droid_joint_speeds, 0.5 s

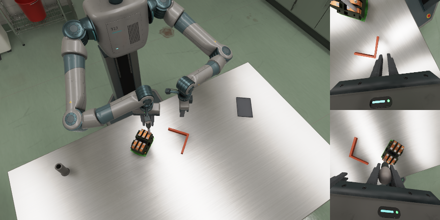R joints 66 26 -66 113 -107 109 109, 535 -90 199, 0 -1 -100, -50 -87 0, 34. L joints 64 30 -70 111 71 -103 136, 545 117 151, 0 0 -100, -88 48 0, 17. Torso joints 752. Base. Camera 1089 -296 1293, -46 25 -85, 48 88 0

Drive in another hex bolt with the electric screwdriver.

[0.00, 0.00, 0.00, 0.00, -0.01, 0.00, 0.00, 0.81, 0.00, 0.00, 0.00, 0.00, 0.00, 0.00, 0.00, 0.87, 0.000, 0.000, 0.000, 0.000]
